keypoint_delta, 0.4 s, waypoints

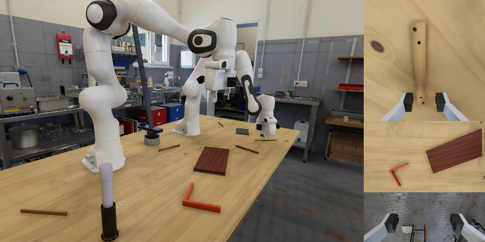R 156 103 836, 0 100 0, 59 0 81, 80. L 571 427 1390, 0 100 0, 13 0 -99, 34. Camera 464, 1 23 97, 100 -2 0

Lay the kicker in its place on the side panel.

R500500500 L496522505499500500499500500
